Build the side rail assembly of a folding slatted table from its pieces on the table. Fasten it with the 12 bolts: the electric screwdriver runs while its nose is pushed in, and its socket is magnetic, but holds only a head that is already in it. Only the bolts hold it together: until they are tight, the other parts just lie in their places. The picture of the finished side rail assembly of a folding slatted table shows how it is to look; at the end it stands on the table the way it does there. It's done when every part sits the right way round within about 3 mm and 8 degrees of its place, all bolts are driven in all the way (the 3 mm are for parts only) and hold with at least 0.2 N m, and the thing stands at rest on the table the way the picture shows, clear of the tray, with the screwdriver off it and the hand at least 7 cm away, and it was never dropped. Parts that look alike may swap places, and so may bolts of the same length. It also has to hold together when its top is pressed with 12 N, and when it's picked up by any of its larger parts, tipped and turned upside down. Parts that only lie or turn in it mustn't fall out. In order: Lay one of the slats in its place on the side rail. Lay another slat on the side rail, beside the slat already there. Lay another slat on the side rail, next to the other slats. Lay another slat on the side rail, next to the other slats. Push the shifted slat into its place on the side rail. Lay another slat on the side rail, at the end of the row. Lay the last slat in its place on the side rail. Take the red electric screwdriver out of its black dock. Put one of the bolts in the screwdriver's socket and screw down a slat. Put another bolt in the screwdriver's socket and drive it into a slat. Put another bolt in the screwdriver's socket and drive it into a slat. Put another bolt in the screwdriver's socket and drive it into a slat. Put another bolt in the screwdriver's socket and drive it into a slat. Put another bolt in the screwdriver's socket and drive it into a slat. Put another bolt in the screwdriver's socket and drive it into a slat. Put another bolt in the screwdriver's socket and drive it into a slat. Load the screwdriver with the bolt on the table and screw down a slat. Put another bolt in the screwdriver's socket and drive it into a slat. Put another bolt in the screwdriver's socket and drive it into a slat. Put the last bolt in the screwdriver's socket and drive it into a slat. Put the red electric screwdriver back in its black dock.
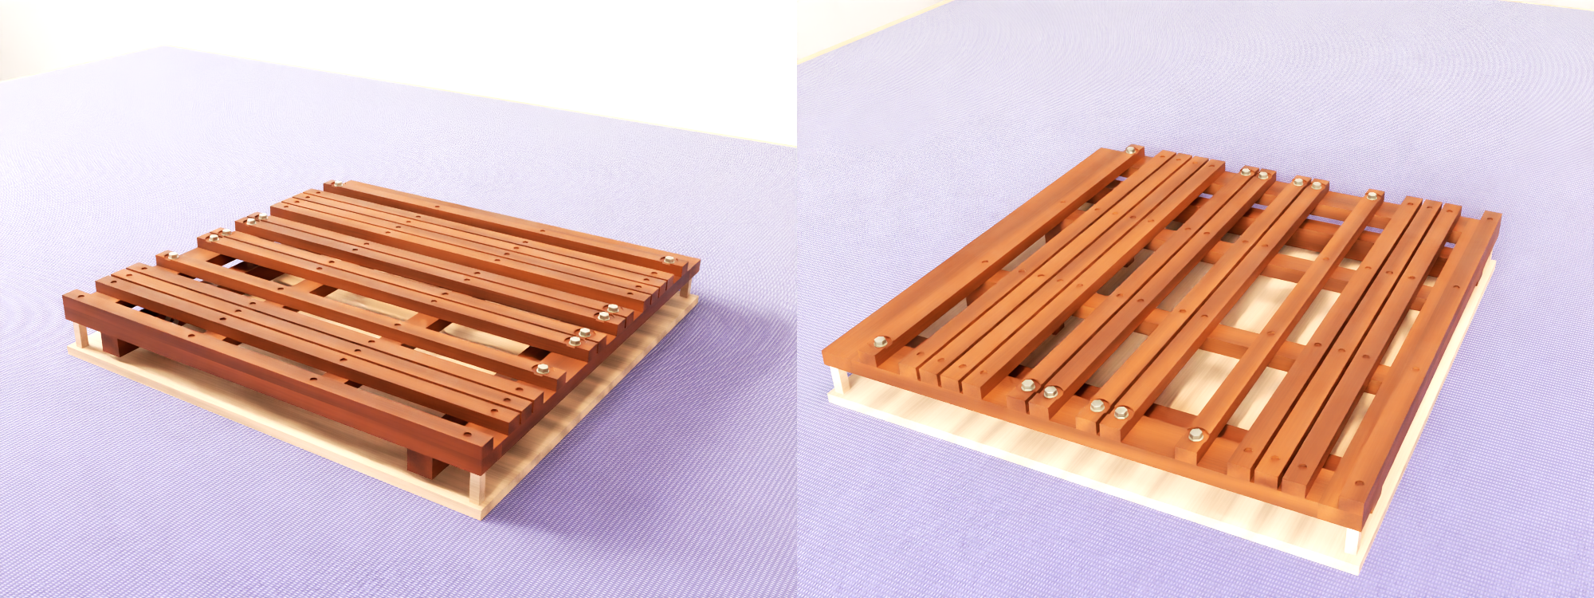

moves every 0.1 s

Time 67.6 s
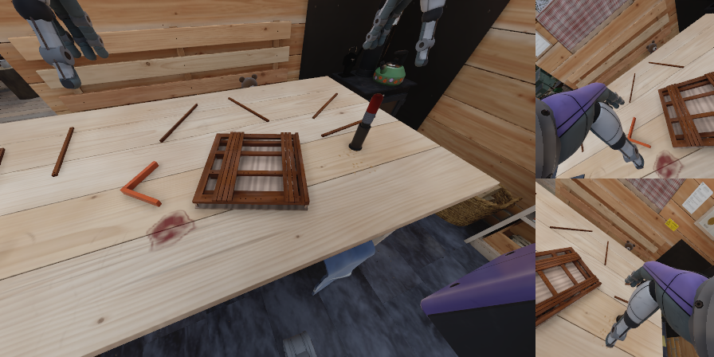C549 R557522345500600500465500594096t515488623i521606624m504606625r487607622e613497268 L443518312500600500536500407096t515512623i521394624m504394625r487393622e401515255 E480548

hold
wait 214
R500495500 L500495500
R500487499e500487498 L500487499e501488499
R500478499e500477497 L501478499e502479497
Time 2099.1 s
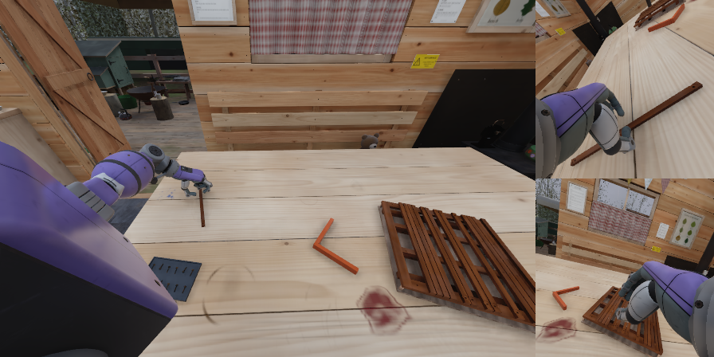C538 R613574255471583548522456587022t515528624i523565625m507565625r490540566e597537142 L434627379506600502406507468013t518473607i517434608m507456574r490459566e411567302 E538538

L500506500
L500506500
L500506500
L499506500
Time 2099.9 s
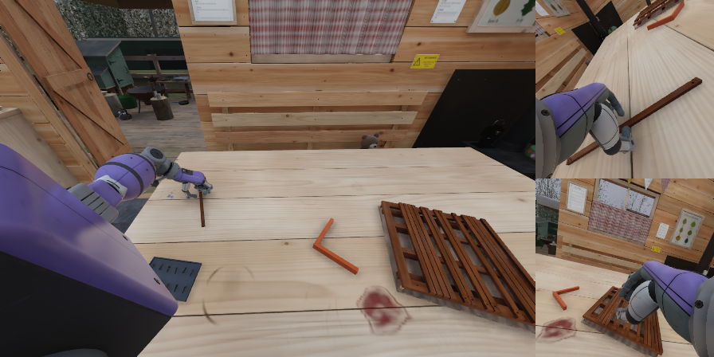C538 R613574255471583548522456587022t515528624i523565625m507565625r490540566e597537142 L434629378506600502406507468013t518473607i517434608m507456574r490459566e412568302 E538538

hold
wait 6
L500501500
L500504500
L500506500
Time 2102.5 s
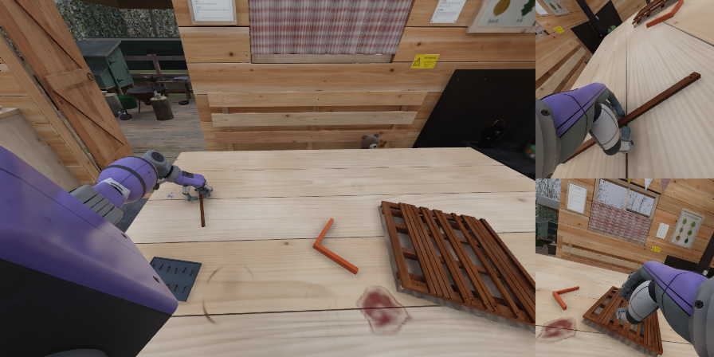C538 R613574255471583548522456587022t515528624i523565625m507565625r490540566e597537142 L434633378506600502406507468013t517473606i517434608m507456574r490459566e414570303 E538538

L500501501t500496499i500504498m500500499r500500499
Lt501494498i501506497m500500497r500500497
L501502500t501492497i501507497
Lt501496499i501504499m500500497r500500497
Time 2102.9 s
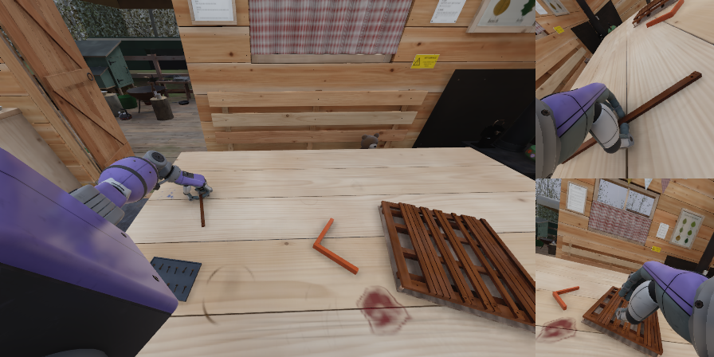C538 R613574255471583548522456587022t515528624i523565625m507565625r490540566e597537142 L434633378507600502406507468002t518466604i519440605m507456572r490459563e414570303 E538538

L500501500t500496499i500504499m500500497r500500497
L499502501i500502500m500500497
L500505501t500497499i500503499m500500497r500500497
L500505500m500500497r500499497
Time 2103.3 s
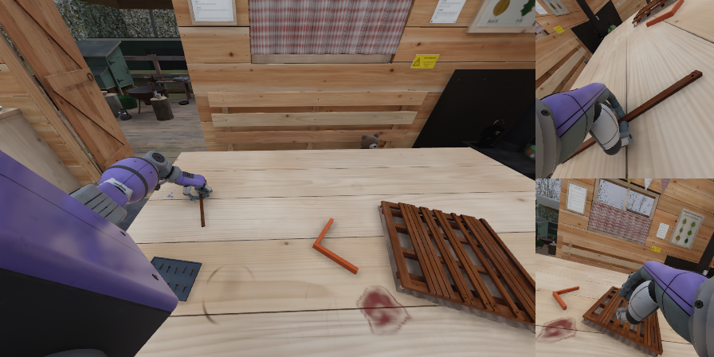C538 R613574255471583548522456587022t515528624i523565625m507565625r490540566e597537142 L434633379507600502406507468001t518464603i519441605m507456568r490459560e415570304 E538538

Lt500495500i501506499m500500497
Lm500500497r500499497
Lm500500497
Lt500495499i501506498m500499498r500499498
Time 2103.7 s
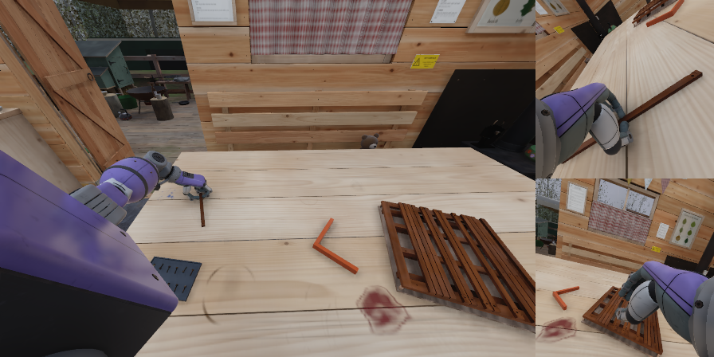C538 R613574255471583548522456587022t515528624i523565625m507565625r490540566e597537142 L434633379507600502406507468001t518464604i519442606m507456564r490458556e415570304 E538538

Lm500499498
Lr500499499
hold
hold
hold
hold
Li501507497
hold
hold
Lt500495499
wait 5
L500504500
L500499499
L500494499
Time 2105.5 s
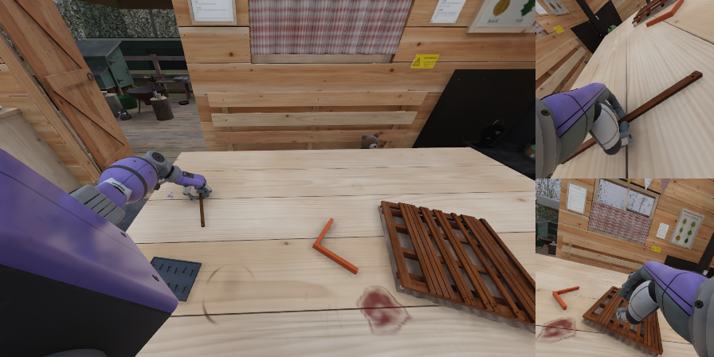C538 R613574255471583548522456587022t515528624i523565625m507565625r490540566e597537142 L434633379506600502406506468001t518465605i519442607m507455563r490457555e414570303 E538538

L500489500t500494498i501507496
L500482500t500493498i501507496
L501473500
L504466499
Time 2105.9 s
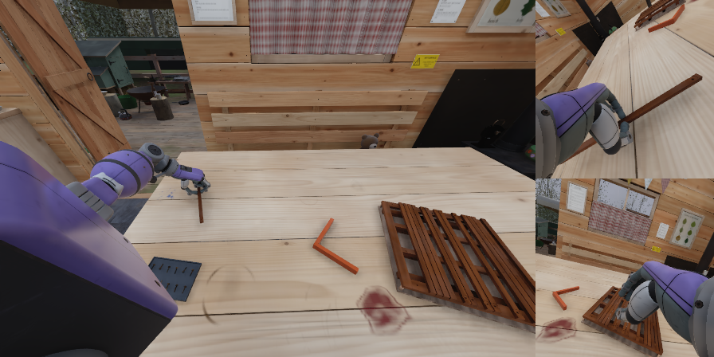C538 R613574255471583548522456587022t515528624i523565625m507565625r490540566e597537142 L434624379506600502406506467001t518465606i518442607m507455563r490457555e411567302 E538538

L515463496497500499500
L529466491495500497500
L539471488493499497500
L545475485492499496500e496490500
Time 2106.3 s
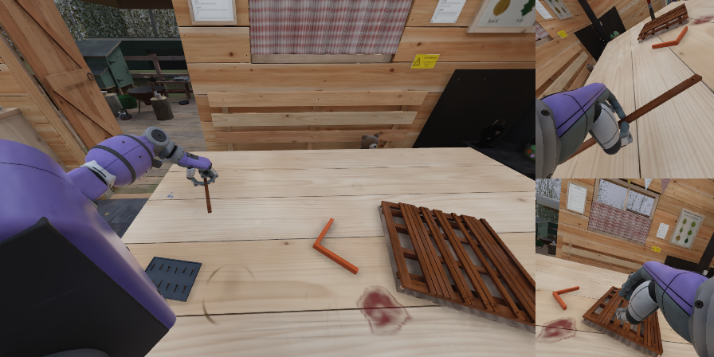C538 R613574255471583548522456587022t515528624i523565625m507565625r490540566e598537142 L447610374509599494406506466001t518464606i518442607m507455563r490457555e406562300 E538538

L547476484492499496500
L547477484492499496500
L547477486492499496500
L547478486492499496500
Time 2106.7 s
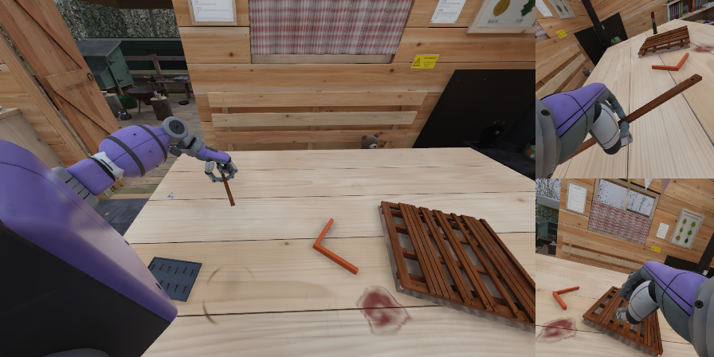C538 R612570259471583548521456588022t515528624i523565625m507565625r490540566e598533146 L466597371514598483407507463001t518464606i518442607m507455563r490457555e406555305 E538538

L547477486491499496500
L547476486491499496500
L546476486492499496500
L547477485492499496500
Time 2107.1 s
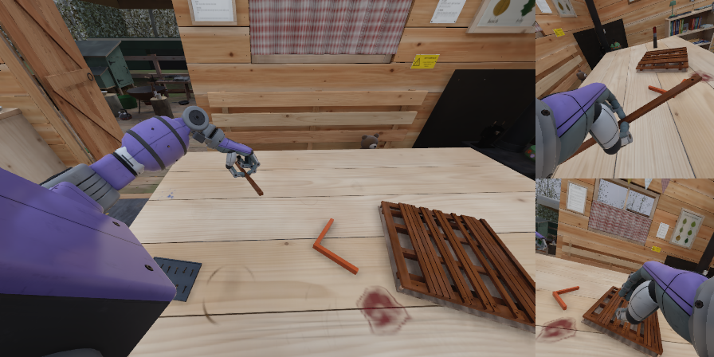C538 R612570259471583548521456588022t515528624i523565625m507565625r490540566e597533146 L486587364519594472408507461001t518464606i518442607m507455563r490457555e412557310 E538538

L547478485492499496500
L548478485492499496500
L546478486492499497500
L545478486492499497500
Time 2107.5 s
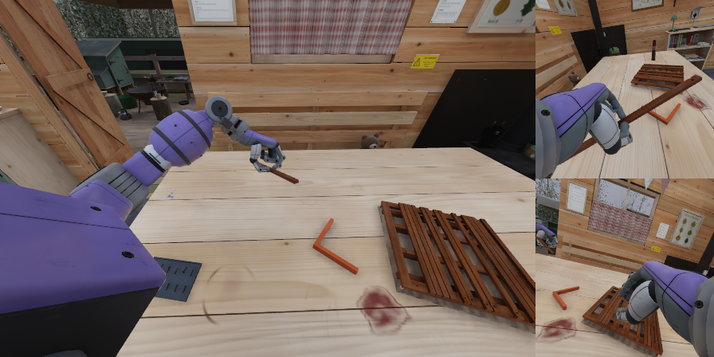C538 R612570259471583548521456588022t515528624i523565625m507565625r490540566e597533146 L506577358523589461409506459001t518464606i518442607m507455563r490457555e423560316 E538538

L547478485492499496500
L546479486492499497500
L542480487493500497500
L536482489494500497500
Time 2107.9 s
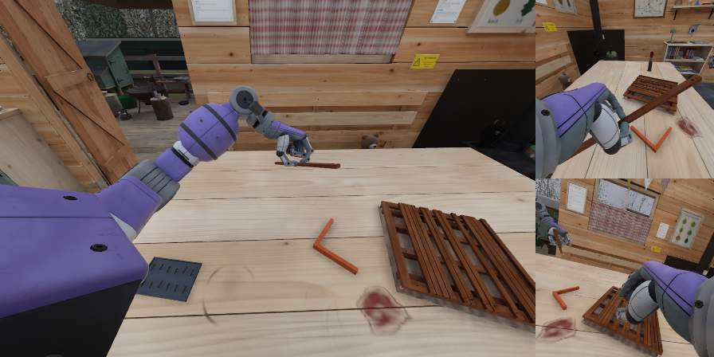C538 R612570259471583548521456588022t515528624i523565625m507565625r490540566e597533146 L525568352527583452410505457001t518464606i518442607m507455563r490457555e437562322 E538538

L527486491495499498500
L516492495497499499500
L507496498
hold
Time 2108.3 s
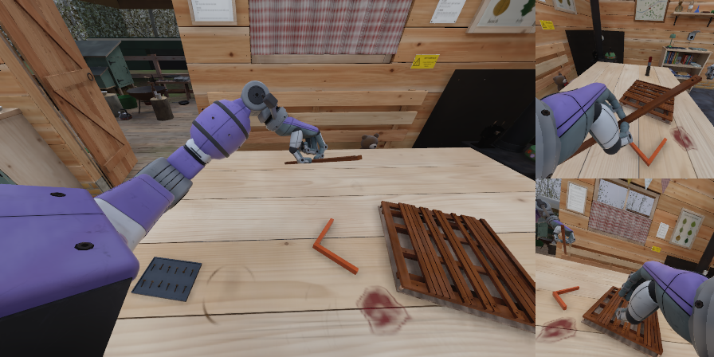C538 R612570259471583548521456588022t515528624i523565625m507565625r490540566e597533146 L531565350529581449410504457001t518464606i518442607m507455563r490457555e444562324 E538538

L500500500
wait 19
Lt501493497
hold
hold
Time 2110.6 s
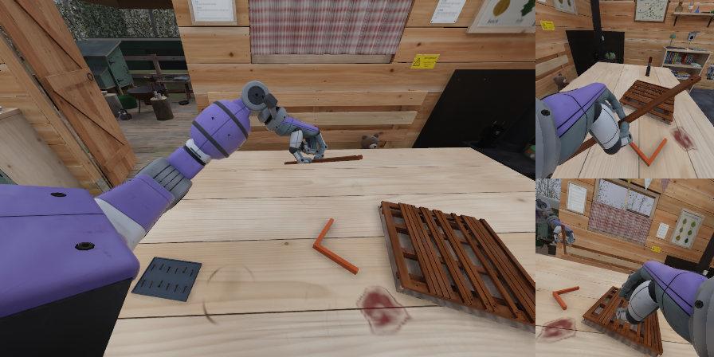C538 R612570259471583548521456588022t515528624i523565625m507565625r490540566e597533146 L531565350529581449410505457001t518464606i518442607m507455563r490457555e444562323 E538538

hold
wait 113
Lt500493496
hold
hold
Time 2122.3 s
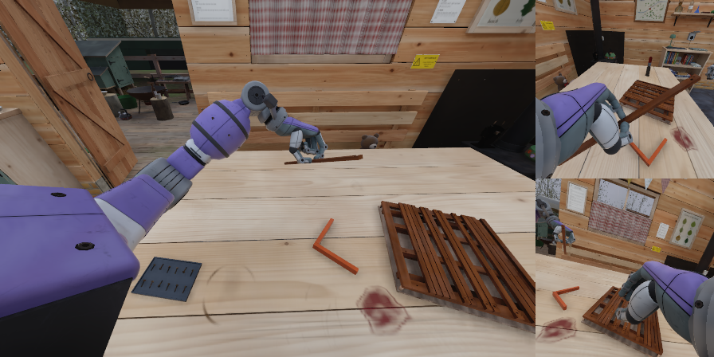C538 R612570259471583548521456588022t515528624i523565625m507565625r490540566e597533146 L531565350529581449410505457001t518464606i518442607m507455563r490457555e444562323 E538538

hold
hold
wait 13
B501498500
B503495500
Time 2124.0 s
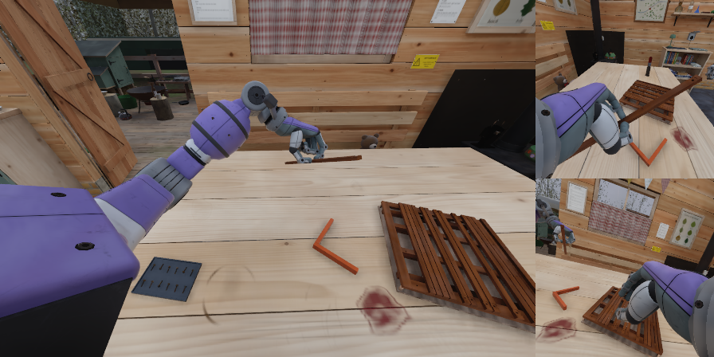C538 R612570259471583548521456588022t515528624i523565625m507565625r490540566e598533146 L531565350529581449410505457001t518464606i518442607m507455563r490457555e444562323 E538538

B506490500
B509485500
B512481500
B514478500
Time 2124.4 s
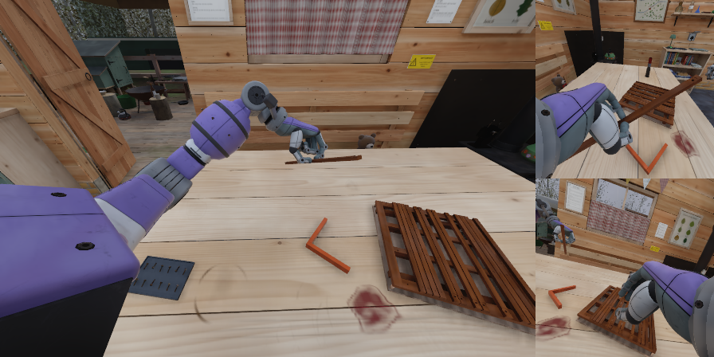C538 R612571260472583549522456587022t515528624i523565625m507565625r490540566e596534147 L533566351528581449410505458001t518464606i518442607m507455563r490457555e445563326 E538538

B516474500
B518471499
B520467499
B522465500
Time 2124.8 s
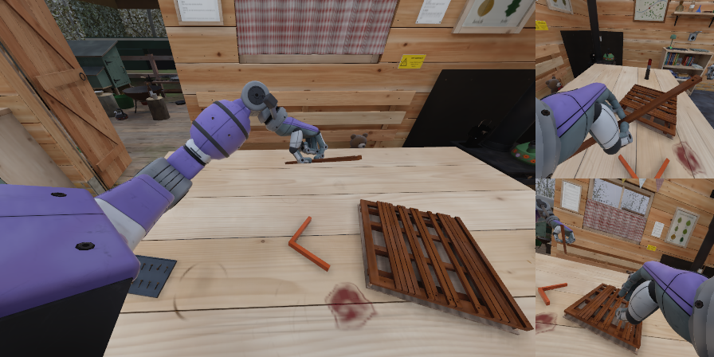C538 R612571257472583549523456587022t515528624i523565625m507565625r490540566e596534145 L533566349528581448409505458001t518464606i518442607m507455563r490457555e445563325 E538538

B523464500
Lt501493497 B524462500
B523462499
B524461500
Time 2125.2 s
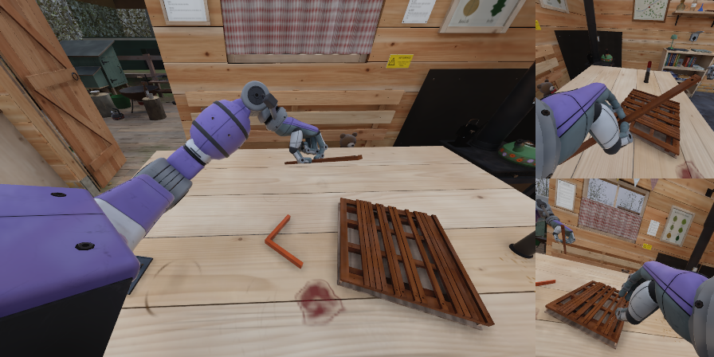C538 R614571259471583548521456588022t515528624i523565625m507565625r490540566e600534146 L533566350529581449410505457001t518464606i518442607m507455563r490457555e446562323 E538538

B524462500
B523462500
B522464499
B521465499
